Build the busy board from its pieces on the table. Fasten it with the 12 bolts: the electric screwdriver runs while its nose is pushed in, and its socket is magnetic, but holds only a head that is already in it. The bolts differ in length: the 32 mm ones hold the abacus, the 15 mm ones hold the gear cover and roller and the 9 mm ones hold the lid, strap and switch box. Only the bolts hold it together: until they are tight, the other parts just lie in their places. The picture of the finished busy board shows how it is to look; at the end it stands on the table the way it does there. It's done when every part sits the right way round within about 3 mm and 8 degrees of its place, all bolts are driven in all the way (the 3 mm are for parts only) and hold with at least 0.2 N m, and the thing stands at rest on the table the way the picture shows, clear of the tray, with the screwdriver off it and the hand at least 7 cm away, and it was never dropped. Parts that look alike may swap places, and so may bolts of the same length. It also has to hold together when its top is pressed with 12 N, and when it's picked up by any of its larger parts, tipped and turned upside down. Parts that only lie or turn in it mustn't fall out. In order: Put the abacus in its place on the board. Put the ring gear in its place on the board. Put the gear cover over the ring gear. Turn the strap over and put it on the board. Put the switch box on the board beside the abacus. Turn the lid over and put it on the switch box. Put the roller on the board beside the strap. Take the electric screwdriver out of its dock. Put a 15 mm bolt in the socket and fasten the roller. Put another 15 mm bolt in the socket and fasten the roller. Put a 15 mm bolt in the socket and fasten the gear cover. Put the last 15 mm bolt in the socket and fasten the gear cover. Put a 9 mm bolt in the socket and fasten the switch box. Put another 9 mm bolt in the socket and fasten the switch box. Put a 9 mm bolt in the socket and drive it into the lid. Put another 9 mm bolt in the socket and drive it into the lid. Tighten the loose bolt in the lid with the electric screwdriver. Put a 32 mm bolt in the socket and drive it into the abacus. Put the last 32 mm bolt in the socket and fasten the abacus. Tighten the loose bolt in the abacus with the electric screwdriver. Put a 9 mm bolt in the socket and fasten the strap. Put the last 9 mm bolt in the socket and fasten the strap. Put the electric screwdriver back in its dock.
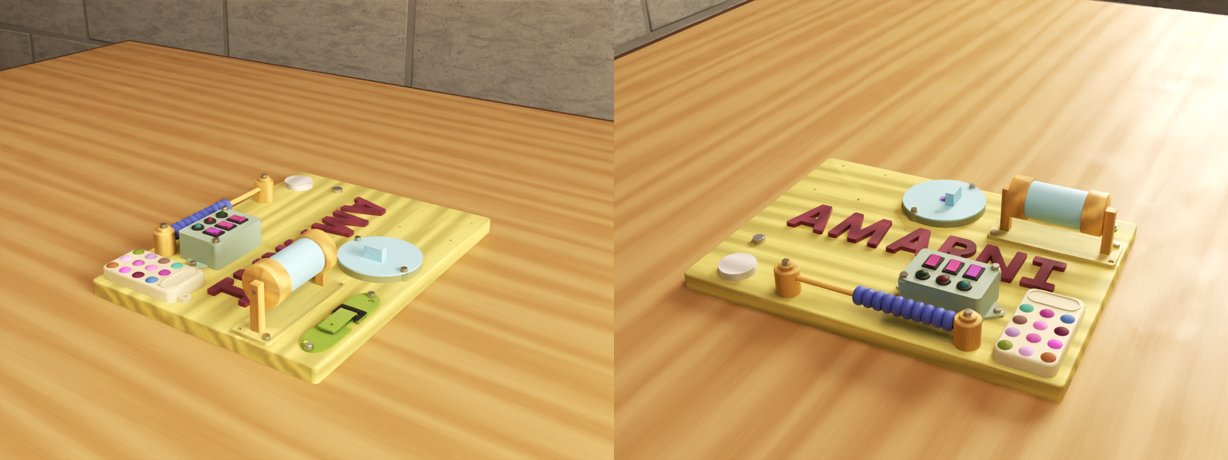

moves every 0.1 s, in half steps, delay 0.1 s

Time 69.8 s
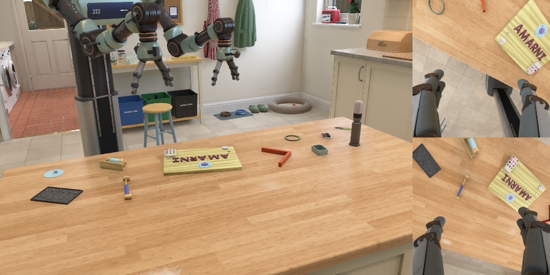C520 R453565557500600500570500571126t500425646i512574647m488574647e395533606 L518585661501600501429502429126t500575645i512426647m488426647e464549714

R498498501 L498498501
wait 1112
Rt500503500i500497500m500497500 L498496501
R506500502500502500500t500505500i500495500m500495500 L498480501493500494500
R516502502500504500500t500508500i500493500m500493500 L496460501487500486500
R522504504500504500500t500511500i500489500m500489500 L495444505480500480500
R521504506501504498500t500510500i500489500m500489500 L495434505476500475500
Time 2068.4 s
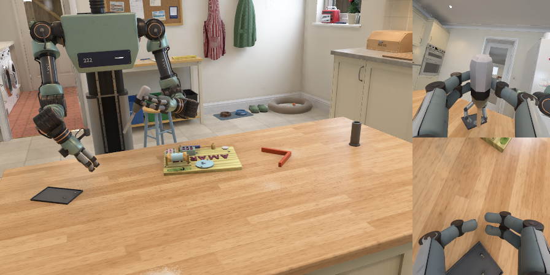C520 R392639550548587515565477427011t500485629i512513631m488513631e338597617 L437584580431464437440482578027t500522644i512477646m488477646e454606692

R476510473468448510500
R479510472470446511500
R479510472472448511500
R476510473474448512500
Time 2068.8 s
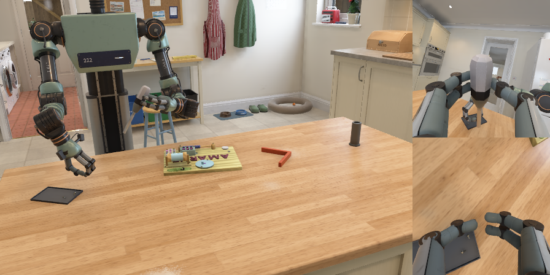C520 R387642543535593511589470464011t500485629i512513631m488513631e340594613 L437584581431464438440482578027t500522644i512477646m488477646e454606693

R476510473478446513500
R476510473480444513500
R476510473480444513500
R476512473482444514500
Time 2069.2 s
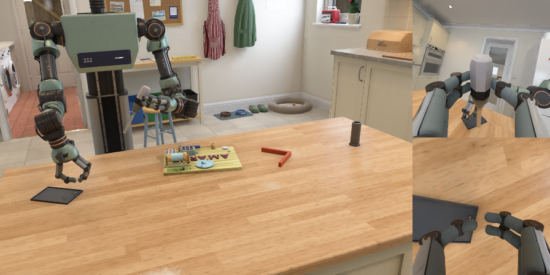C520 R382645537523597508597477508011t500485629i512513631m488513631e342591608 L437584581431464437440482578027t500522644i512477646m488477646e454606693

R478510473483444516500
R478510473487444517500
R476512475490442516500
R479510478490450514500
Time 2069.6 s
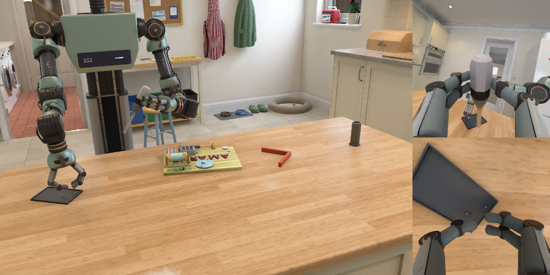C520 R377648531508600504586491550011t500485629i512513631m488513631e344587604 L437584581431464437440482578027t500522644i512477646m488477646e454606693

R482508483493458512500
R490504491496474507500
R495500497
hold
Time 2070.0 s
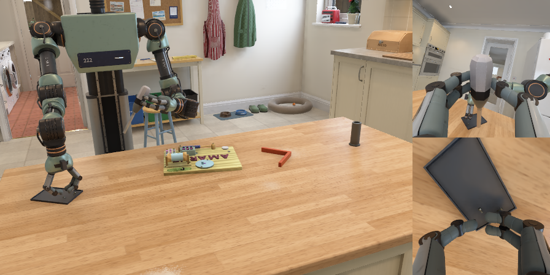C520 R374650528501600501571499571011t500485629i512513631m488513631e345583601 L437584581431464438440482578027t500522644i512477646m488477646e454606693

R499498502500500500500
hold
hold
hold
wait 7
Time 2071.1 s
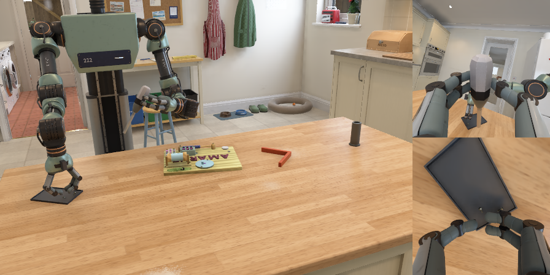C520 R374650528501600501571499571011t500485629i512513631m488513631e346583601 L437584581431464438440482578027t500522644i512477646m488477646e454606693

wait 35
R497500503498498499500t500501500i500499500m500499500
R496510507498494499500t500503499i500498499m500498499
R494520509498492499500t500505497i500496498m500496498
R495520505t500506497i500495498m500495498
R497516503t500499501i500500501m500500501
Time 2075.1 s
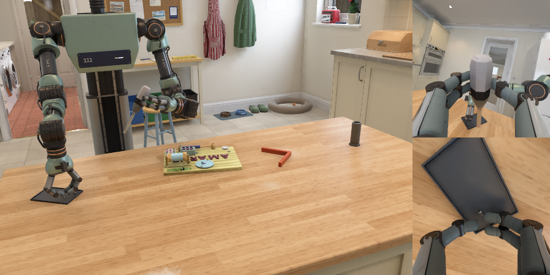C520 R373652528501600500568500573007t500488629i512512630m488512630e345585602 L437584581431464438440482578027t500522644i512477646m488477646e454606693

hold
R499500504
hold
hold
